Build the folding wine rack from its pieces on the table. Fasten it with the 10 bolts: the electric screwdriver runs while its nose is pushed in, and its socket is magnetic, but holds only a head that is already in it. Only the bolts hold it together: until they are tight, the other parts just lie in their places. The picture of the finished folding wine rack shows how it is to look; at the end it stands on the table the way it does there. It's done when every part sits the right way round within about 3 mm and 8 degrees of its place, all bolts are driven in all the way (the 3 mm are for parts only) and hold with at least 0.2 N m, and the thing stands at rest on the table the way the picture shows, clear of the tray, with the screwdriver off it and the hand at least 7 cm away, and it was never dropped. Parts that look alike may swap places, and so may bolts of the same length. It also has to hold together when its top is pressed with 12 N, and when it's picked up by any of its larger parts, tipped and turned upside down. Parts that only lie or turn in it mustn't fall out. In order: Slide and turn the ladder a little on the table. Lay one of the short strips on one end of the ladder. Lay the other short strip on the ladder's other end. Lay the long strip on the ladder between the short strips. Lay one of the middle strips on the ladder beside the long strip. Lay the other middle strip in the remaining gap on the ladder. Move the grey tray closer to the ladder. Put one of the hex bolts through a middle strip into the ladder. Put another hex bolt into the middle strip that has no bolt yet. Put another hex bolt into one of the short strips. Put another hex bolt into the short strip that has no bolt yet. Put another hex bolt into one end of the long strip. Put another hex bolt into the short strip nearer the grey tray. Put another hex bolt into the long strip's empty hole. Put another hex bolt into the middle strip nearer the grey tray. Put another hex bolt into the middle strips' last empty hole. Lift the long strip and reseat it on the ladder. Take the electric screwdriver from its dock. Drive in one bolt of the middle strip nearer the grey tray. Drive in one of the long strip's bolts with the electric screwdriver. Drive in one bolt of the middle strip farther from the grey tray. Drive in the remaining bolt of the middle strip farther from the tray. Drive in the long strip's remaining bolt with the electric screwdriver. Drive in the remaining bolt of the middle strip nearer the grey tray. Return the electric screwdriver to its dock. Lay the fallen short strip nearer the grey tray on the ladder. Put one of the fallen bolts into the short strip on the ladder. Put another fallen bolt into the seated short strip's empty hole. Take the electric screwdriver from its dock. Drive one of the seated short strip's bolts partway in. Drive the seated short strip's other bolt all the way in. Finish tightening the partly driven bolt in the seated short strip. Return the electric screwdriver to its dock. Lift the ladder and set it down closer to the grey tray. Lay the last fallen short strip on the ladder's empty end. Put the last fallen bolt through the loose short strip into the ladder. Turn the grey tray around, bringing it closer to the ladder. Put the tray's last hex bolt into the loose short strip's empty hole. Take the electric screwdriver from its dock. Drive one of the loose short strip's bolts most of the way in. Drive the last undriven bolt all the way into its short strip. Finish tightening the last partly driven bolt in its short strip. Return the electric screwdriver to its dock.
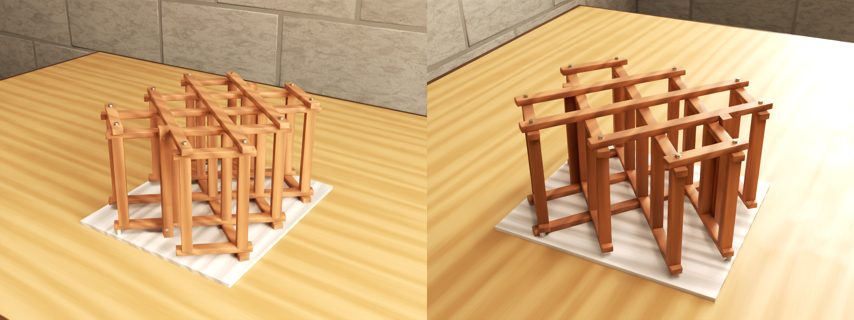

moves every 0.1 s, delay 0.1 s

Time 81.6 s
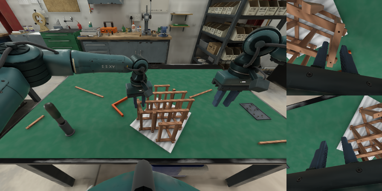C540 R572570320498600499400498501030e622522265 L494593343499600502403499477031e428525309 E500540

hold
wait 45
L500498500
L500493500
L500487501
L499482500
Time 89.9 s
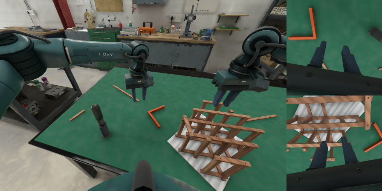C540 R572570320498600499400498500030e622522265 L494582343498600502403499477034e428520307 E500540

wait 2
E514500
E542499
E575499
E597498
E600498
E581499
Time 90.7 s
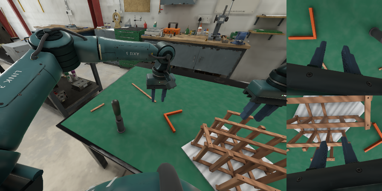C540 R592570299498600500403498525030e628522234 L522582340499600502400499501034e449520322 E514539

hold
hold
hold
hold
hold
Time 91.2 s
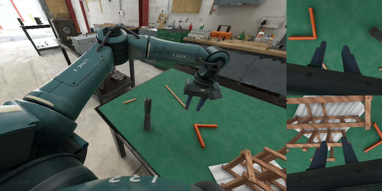C540 R608570270498600500414498551030e624522197 L552582329499600502404499529034e477520332 E530539

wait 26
L498500501500499500516
L495501504500496500500
L489503510500490500500
L481505518500484500500
L474507524500478500500
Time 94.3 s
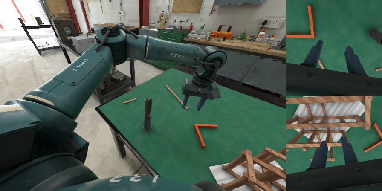C540 R608570270498600500414498551030e624522197 L550583331499600502403499523050e475520332 E530539

L469508528500474500500
L467508530500472500500
L466508531500471500500
L466509531501471500500
L466509530501471500500e472501502
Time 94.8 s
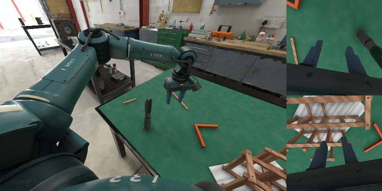C540 R608570270498600500414498551030e624522197 L536586344499600502402499482050e460522336 E530539

L466510530500471500500
L466509530500471500500
L466510530500472500500
L466510530500472500500
L467511531500471500500
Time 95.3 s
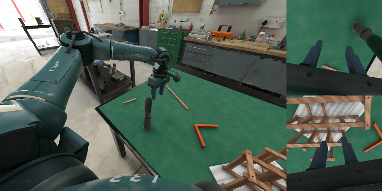C540 R608570270498600500414498551030e624522197 L516592362499600501429500430050e446524337 E530539

L468513530500471500500e485504499
L469516529500472500500
L469518528501472500500
L469520527501471501500
L469520527500471500500
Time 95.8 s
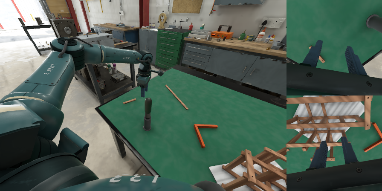C540 R608570270498600500414498551030e624522197 L500598376499600500469499405050e438528337 E530539

L469521527500472500500
L469521528501472500500
L471521527501471500500
L473522525500470500500
L478523520500476500500
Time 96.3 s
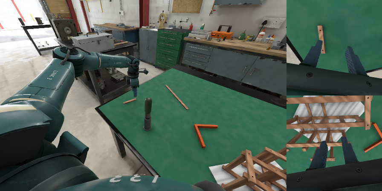C540 R608570270498600500414498551030e624522197 L482611392499600499527500404050e435535337 E530539

L486523513500489500500
L492519507
L497513503501500500500
L500506501
hold
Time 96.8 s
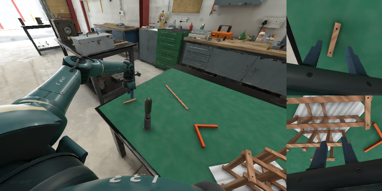C540 R608570270498600500414498551030e624522197 L475621398499600499547499412050e438542338 E530539

L500500500
hold
L500500500
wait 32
L499501500500500500486
L497502498
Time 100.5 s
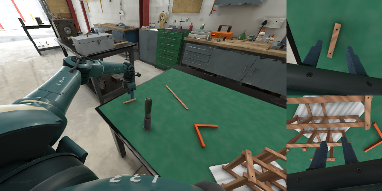C540 R608570270498600500414498551030e624522197 L475622398499600499547500412050e438542338 E530539

L493505496
L486510493500501500500
L481515490
L482517490500501500500
L487517492e492502498
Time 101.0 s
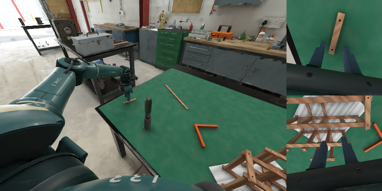C540 R608570270498600500414498551030e624522197 L469627395499600499546500411036e433543337 E530539

L492517496
L497514499
L500510500
L501505500
hold
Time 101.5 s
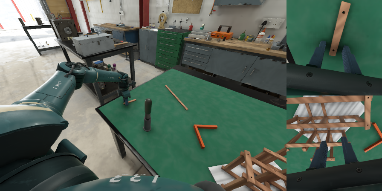C540 R608572270498600500414498551030e624522197 L466635394499600499546500411036e431546336 E530539

hold
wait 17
L500500500500500501464
hold
L500500501500500500500
hold
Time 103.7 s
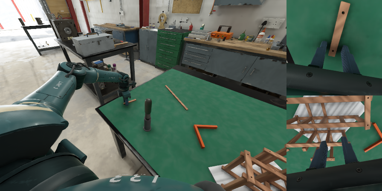C540 R608571270498600500414498551030e624522197 L466635394498600499546500411027e432547336 E530539

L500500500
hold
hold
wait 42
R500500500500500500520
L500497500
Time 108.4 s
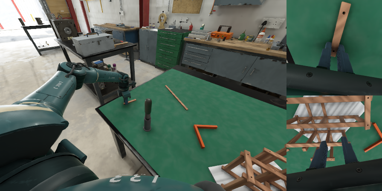C540 R608571270498600500414498551031e624522197 L466635394498600499546500411014e432547336 E530539

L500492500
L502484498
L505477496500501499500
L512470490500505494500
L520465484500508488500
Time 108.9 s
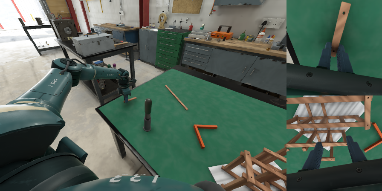C540 R608572270498600500414498551050e624522197 L467629393499600500545500411014e429543336 E530539

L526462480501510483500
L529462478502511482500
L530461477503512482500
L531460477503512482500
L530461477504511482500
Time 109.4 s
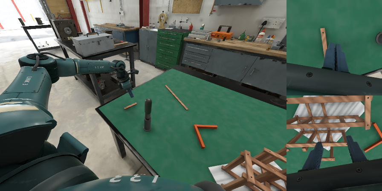C540 R608572270498600500414498551050e624522197 L482607381529596500525493403000e415537330 E530539

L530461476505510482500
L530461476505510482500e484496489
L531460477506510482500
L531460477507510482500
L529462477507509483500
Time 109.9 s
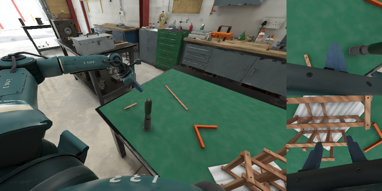C540 R608572270498600500414498551050e624522197 L497587369559581501505498400000e405536324 E530539

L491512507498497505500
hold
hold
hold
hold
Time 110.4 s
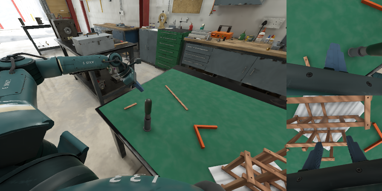C540 R608572270498600500414498551050e624522197 L497588369558581501505498400000e405537324 E530539

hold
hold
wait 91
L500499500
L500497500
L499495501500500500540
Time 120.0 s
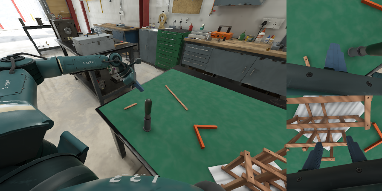C540 R608572270498600500414498551050e624522197 L497587369558582501505498400000e405537324 E530539

L497496503500500500540
L493502507498497504540
L486515512494491512540
L481527516491485519532
L478536518491483522500e524494515
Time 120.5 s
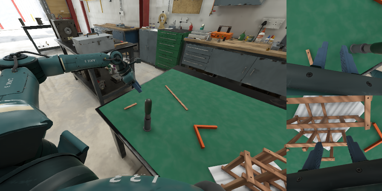C540 R608572270498600500414498551050e625522197 L493590373548588501514494401032e406536325 E530539

L477539519492483521500
L477539520494482521500
L478539519495482521500
L479538517497483521500
L483535514498485518500
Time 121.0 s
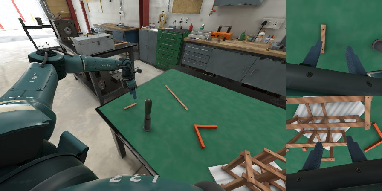C540 R608572270498600500414498551050e624522197 L482608382515599499545493411050e421535333 E530539

L489531509
L494524505501498503500
L497515502
L500506501
hold
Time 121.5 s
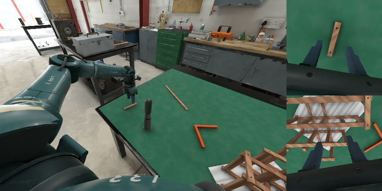C540 R608572270498600500414498551050e624522197 L477623387498600499557500418050e430540336 E530539

L500501500
hold
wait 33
L500500500500500500486
L498502499
L495504497
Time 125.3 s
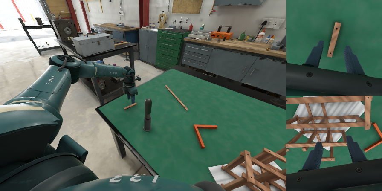C540 R608572270498600500414498551050e624522197 L477623387499600499557500418040e430540336 E530539

L489509492
L484513489e486500495
Re500499500 L484517489499500499500
L487518491e491504497
L491518494500501500500
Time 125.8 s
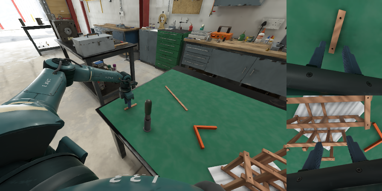C540 R608573270498600500414498551050e625523197 L471629383499600499557500418036e425542334 E530539

L498513498
L499511499500500500500
L500507500
hold
hold
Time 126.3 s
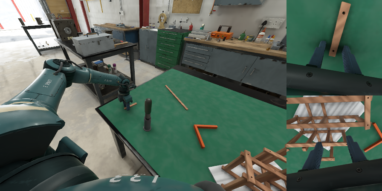C540 R608571270498600500414498551050e624522197 L469635381499600499557499418036e424543334 E530539

L500500500
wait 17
L500500500500500500464
hold
hold
hold
hold
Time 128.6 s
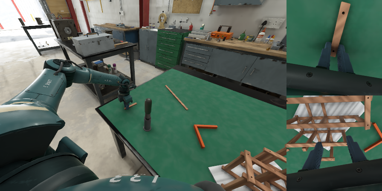C540 R608571270498600500414498551050e624522197 L469635381499600499557499418014e424543334 E530539

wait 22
L500499500
L500497500
L500491500
L501483499
L504474497499498498500
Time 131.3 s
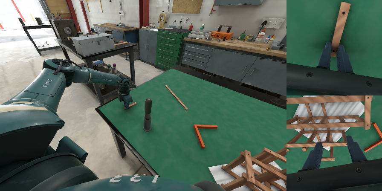C540 R608571270498600500414498551050e624522197 L469633381499600499557499418014e423542334 E530539

L509465493496494494500
L514459489492490490500
L518455487490486487500
R499500501500500501500 L519454486488485486500
R497499503502502503500 L520452485487485486500
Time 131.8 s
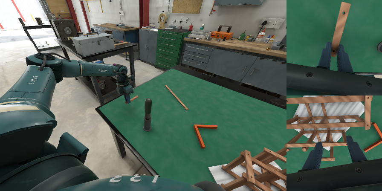C540 R608571270498600500414498551050e624522197 L473617378510599492564487425014e417537331 E530539

R493499507504504506500 L520452485486486486500e490490494
R488499513506508512500 L521453485486486487500
R482499519508510517500 L522456484485487488500
R479499523509512521500 L525461481484487488500
R477497525509513523500 L530466478484488488500
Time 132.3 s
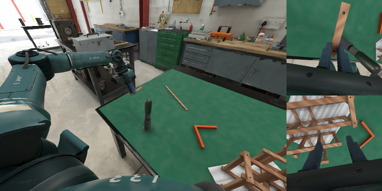C540 R603572275482598510421480559050e625524197 L485591369541588474575452454014e412534328 E530539

R476496525509514525500 L536474474483489489500
R477495524508513526500 L540480471483489490500
R478495524507512527500 L542482469482489490500
R478495524506511527500 L542483469481490490500e504501502
R478495525505511527500e501511505 L542484468480491490500
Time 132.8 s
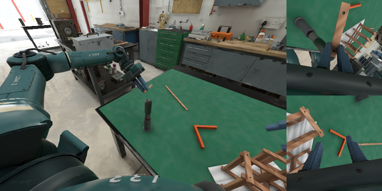C540 R592571287450581529451445568050e626530197 L501578356561570462570431485014e411535328 E530539

R478494525504509527500 L541483469481492490500
R479492524503508528500 L541482469480492490500
R479493523503507529500 L540482469480493491500
R480493524502506529500 L540481469479494491500
R479493523501505530500 L540481469479495491500
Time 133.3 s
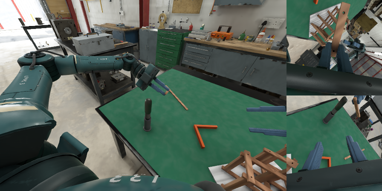C540 R579567301422542547501426567050e627537201 L525568337578539452555421526014e416537331 E530539

R479491522501504534500 L539482470478496492500
R480492521501503531500 L537483472479497492500e522513509
R482496518501502518500e496517519 L535484475481498492500
R483498514 L529487479485499494500
R487498509 L518491485490499496500
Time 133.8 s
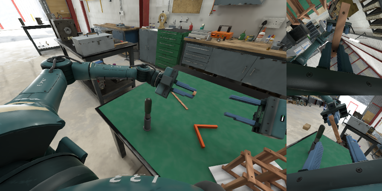C540 R569563312415500552540435565050e625549211 L544558323585510448543429556014e426542335 E530539

R493501504 L509497492494499498500
L504498497
R499500500
hold
hold
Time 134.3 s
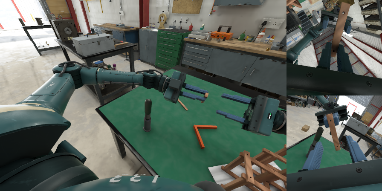C540 R565564315415498553541436564050e625551214 L551556317586499448539436566014e431547336 E530539

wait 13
R500500500500500500485
R498500501
R496500503
R490500506500499500500
R485501509
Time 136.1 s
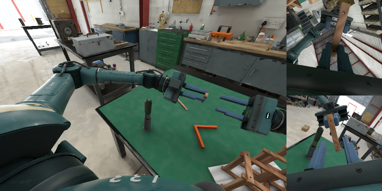C540 R564564316415498553541436564035e625551215 L551557317586499448539436566014e431547336 E530539

R481501511
R482501511501500500500
R484500510
R488500508
R492500505
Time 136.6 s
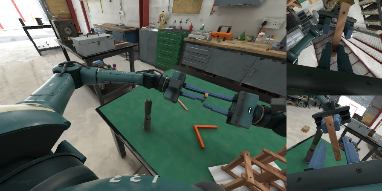C540 R555564322415498552540435564035e623553222 L551557317586499448539436566014e431547336 E530539

R495500502
hold
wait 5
R500500500500500500465
hold
hold
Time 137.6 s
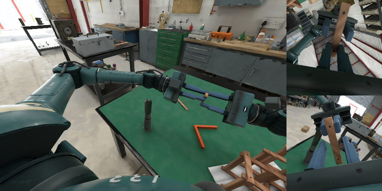C540 R553564323415498552541435564035e622554223 L551557317586499448539436566014e431547336 E530539

hold
hold
hold
hold
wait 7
L500500500500500500523
